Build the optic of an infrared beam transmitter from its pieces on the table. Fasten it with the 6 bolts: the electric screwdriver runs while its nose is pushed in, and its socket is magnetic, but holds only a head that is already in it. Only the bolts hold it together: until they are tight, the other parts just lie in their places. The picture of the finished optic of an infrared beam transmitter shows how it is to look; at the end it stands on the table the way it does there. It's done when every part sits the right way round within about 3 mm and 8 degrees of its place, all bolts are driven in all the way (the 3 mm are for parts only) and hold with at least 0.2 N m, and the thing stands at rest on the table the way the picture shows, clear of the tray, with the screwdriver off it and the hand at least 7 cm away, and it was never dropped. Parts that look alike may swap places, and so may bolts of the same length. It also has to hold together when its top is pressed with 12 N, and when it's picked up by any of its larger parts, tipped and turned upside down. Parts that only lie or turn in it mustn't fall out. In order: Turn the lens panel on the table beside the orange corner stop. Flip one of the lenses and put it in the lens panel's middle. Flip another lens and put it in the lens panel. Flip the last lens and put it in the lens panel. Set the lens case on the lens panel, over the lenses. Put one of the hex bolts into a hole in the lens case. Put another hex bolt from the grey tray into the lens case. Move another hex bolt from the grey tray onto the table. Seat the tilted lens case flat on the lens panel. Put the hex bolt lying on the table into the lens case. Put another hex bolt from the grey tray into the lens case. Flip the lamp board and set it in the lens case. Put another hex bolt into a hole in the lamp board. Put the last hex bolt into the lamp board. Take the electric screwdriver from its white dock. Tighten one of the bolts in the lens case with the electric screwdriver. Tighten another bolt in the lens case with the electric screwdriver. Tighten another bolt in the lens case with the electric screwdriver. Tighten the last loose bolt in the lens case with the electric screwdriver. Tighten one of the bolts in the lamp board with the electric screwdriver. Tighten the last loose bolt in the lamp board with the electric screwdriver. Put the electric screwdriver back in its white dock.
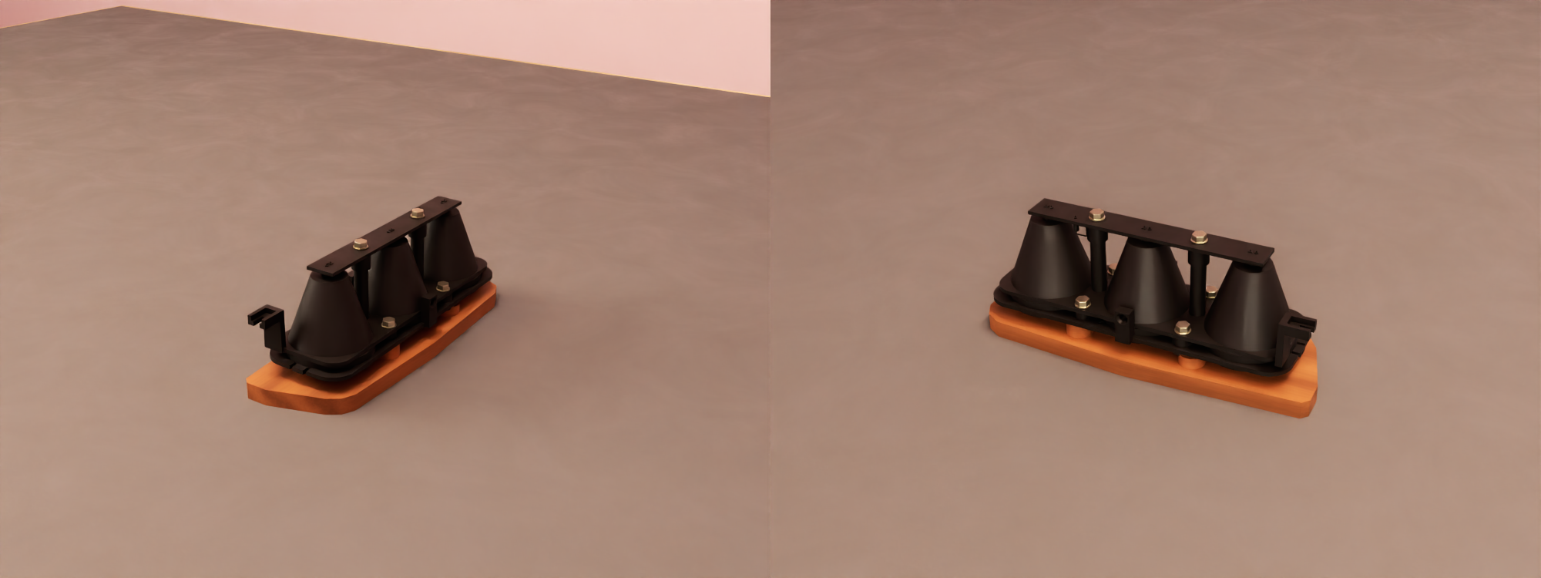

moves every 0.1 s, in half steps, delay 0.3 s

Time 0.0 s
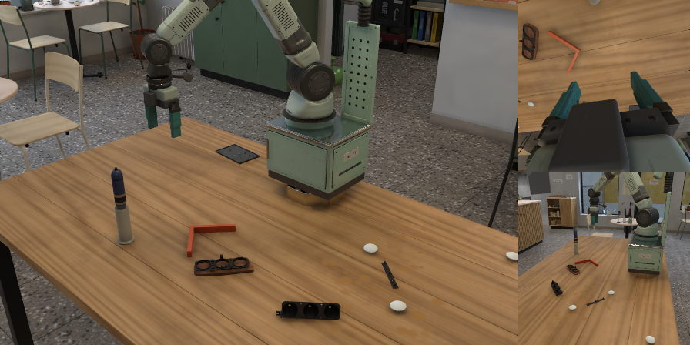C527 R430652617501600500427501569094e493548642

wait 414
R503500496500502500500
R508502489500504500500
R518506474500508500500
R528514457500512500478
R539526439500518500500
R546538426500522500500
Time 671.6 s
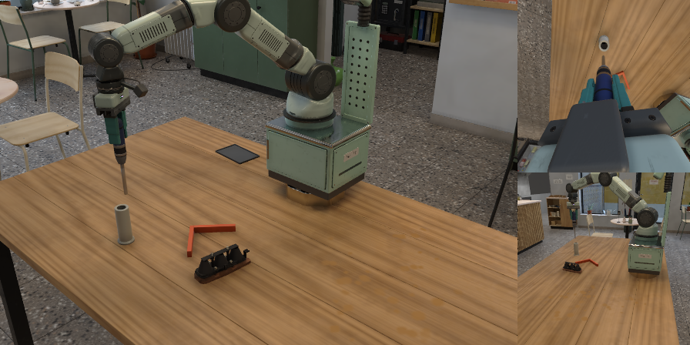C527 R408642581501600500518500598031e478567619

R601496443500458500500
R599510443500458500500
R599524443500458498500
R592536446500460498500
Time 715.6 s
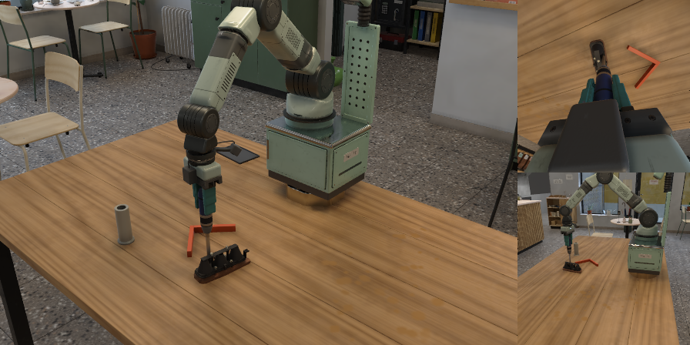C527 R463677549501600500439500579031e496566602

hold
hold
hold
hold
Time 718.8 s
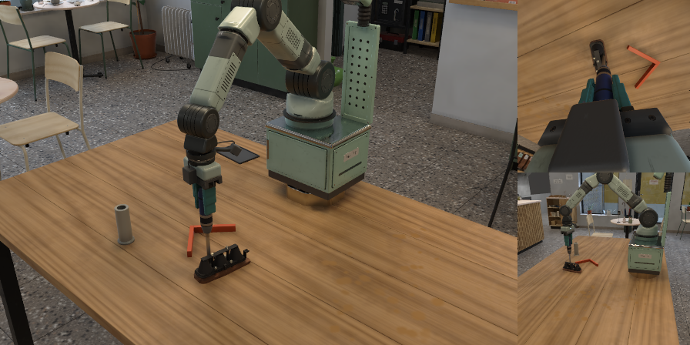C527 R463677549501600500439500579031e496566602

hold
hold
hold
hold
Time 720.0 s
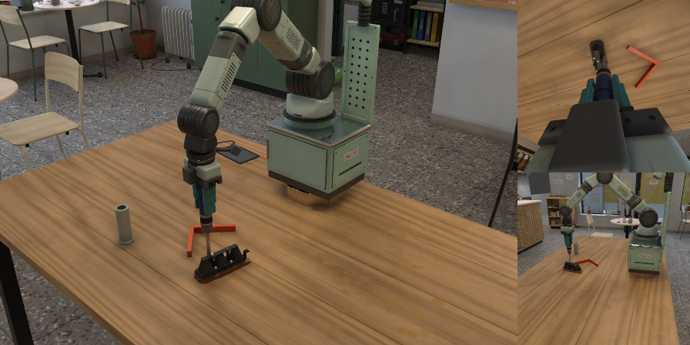C527 R463677549501600500439500579031e496566602

hold
hold
hold
hold
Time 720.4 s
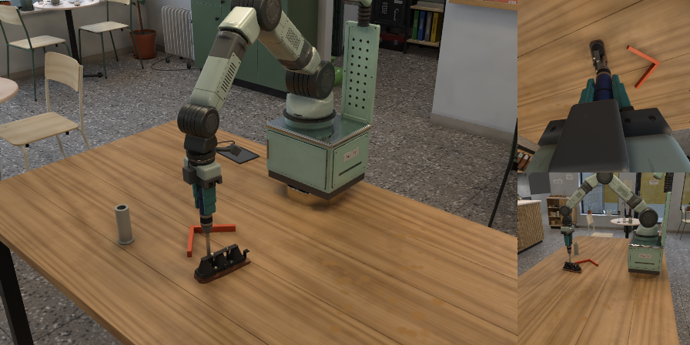C527 R463677549501600500439501579031e496566602

hold
hold
hold
hold
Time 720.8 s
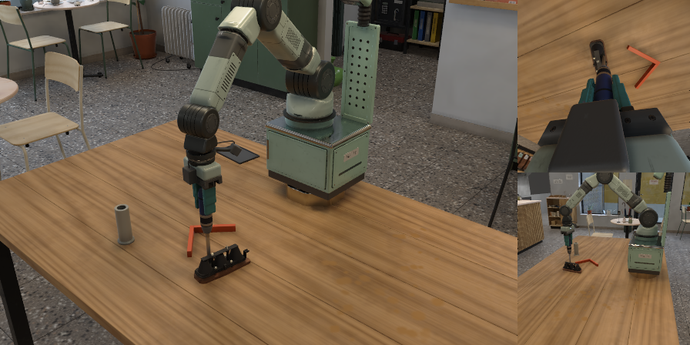C527 R463677549501600500439501579031e496566602

hold
hold
hold
hold
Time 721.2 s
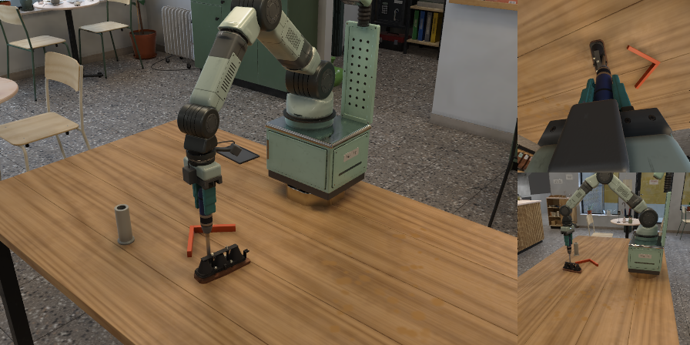C527 R463677549501600500439500579031e496566602

R502504498
R502506498
R502508500
R500508500
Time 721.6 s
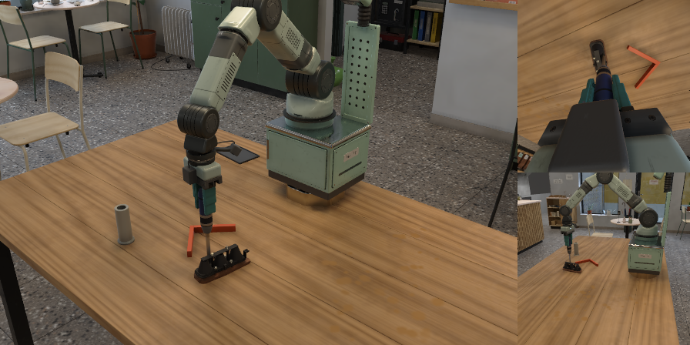C527 R463677549501600500439501579031e496566602

R500508500
hold
hold
hold
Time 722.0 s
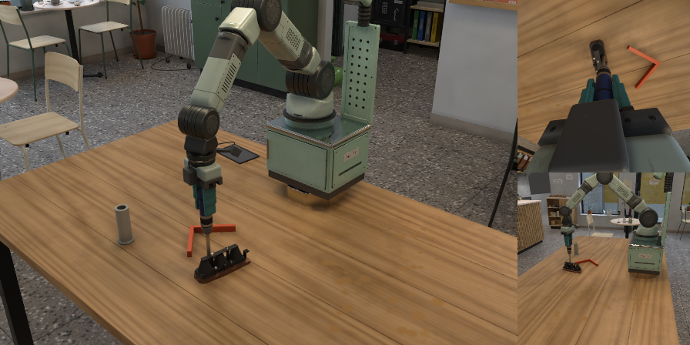C527 R463677549501600501439500579031e496567602

hold
hold
hold
hold
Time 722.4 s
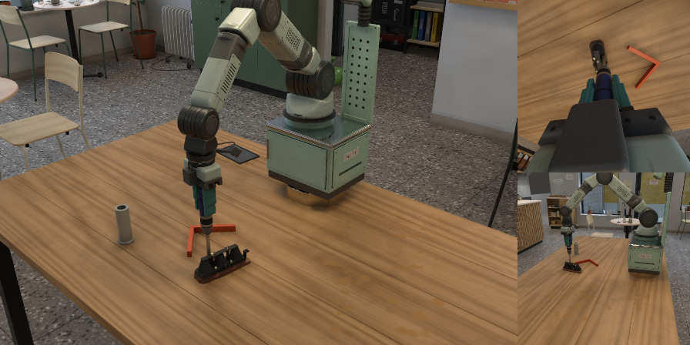C527 R463677549501600501439500579031e496567602

hold
hold
hold
hold
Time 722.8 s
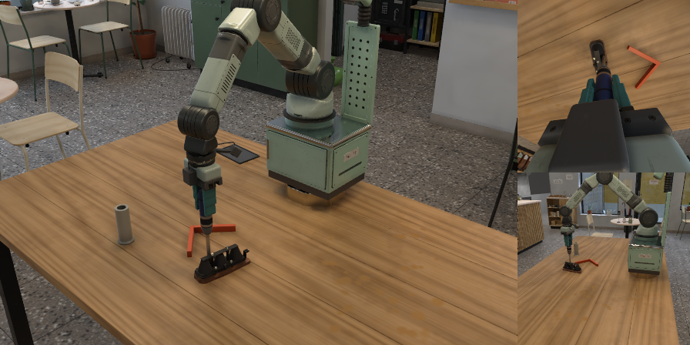C527 R463677549501600501439500579031e496567602

hold
hold
hold
hold
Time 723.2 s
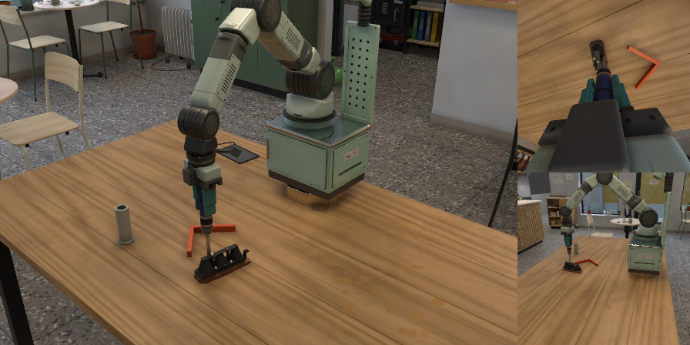C527 R463677549501600501439500579031e496567602

hold
hold
hold
hold
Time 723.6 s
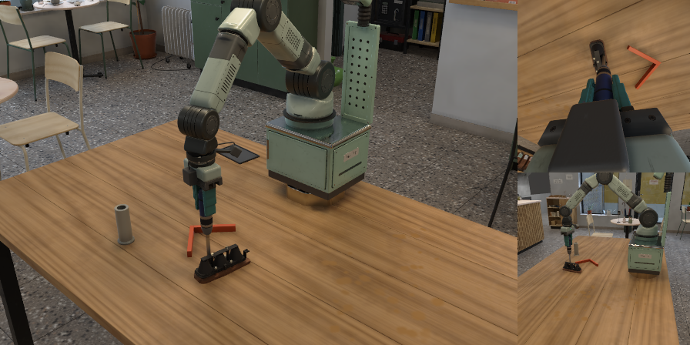C527 R463677549501600501439500579031e496567602

hold
hold
hold
hold
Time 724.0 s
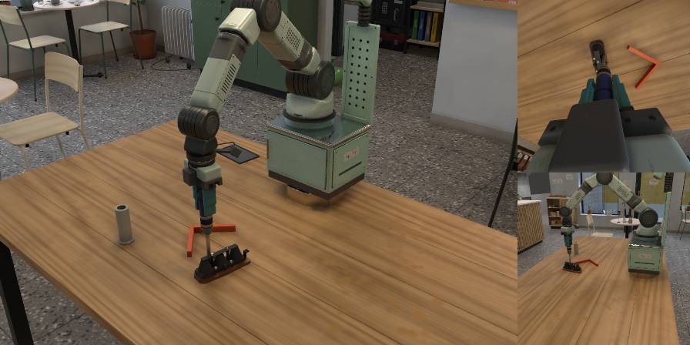C527 R463677549501600501439500579031e496567602

hold
hold
hold
hold
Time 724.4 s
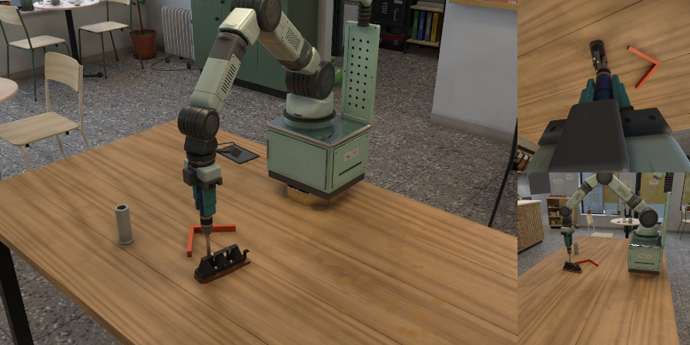C527 R463677549501600500439500579031e496567602

hold
hold
hold
hold
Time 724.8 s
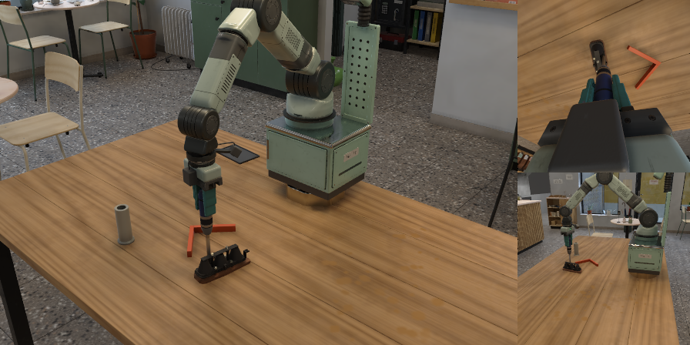C527 R463677549501600500439500579031e496567602

hold
hold
hold
hold
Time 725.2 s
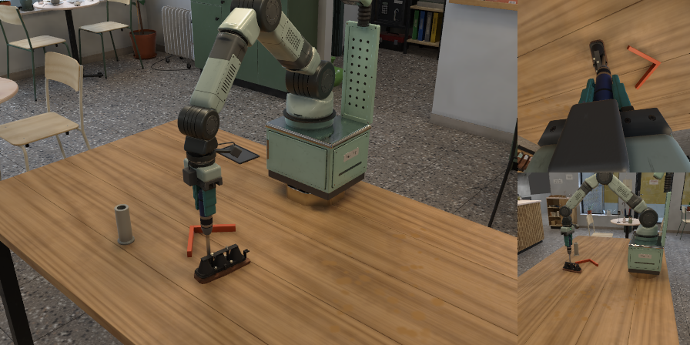C527 R463677549501600500439500579031e496567602

hold
hold
hold
hold
